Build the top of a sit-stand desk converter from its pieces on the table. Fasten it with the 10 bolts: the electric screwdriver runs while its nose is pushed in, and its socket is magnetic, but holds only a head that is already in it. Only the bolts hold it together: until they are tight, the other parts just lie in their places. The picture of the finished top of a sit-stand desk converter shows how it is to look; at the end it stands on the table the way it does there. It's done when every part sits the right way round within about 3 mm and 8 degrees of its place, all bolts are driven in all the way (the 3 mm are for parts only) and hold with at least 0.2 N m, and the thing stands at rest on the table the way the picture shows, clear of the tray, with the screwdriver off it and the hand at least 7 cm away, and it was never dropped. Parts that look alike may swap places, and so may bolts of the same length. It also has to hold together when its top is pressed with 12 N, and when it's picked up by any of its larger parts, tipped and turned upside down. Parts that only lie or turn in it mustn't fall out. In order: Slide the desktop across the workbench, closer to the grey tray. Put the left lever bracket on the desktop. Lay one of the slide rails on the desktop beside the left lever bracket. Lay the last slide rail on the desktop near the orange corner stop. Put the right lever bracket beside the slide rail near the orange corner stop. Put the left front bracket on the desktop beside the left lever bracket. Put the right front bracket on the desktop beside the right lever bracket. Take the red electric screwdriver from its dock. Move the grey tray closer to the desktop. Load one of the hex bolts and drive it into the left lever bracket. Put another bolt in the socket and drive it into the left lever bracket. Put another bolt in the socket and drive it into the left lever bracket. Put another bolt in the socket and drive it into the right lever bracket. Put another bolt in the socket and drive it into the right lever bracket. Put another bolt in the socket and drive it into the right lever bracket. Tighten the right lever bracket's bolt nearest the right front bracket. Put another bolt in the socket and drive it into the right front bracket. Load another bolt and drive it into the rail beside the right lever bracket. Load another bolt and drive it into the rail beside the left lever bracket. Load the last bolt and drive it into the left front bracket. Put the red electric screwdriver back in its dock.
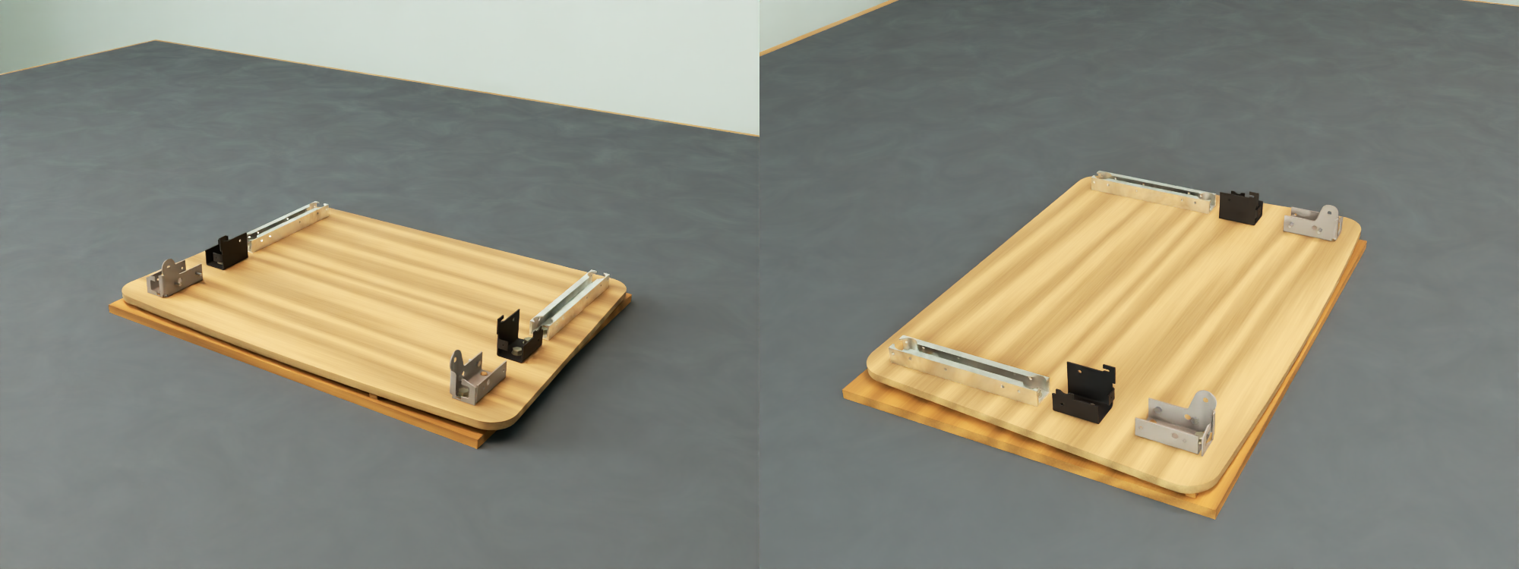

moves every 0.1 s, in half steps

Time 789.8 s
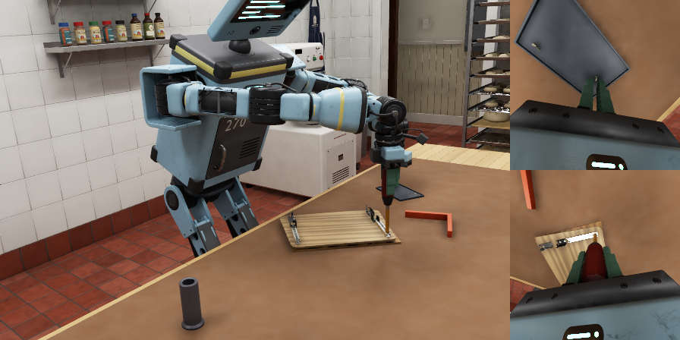C517 R584609555501600500503500400030e507546556 L620643662500600500423500563008e597566732

L500500500500500500503
L500500500500500500496
hold
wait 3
L498502501
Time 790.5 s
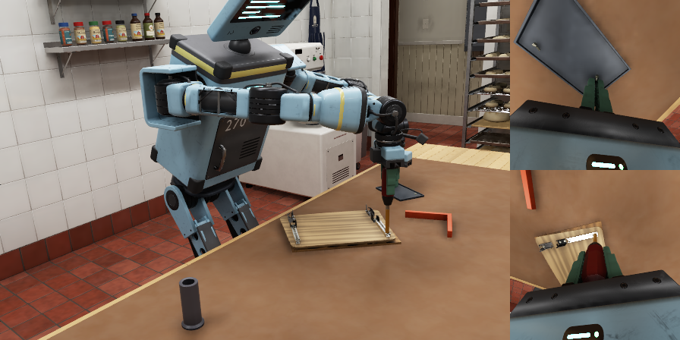C517 R584609555501600500503500400030e507546556 L620643662500600500423500563004e597566732

L497502499
L497502497
L495500493
L496502495
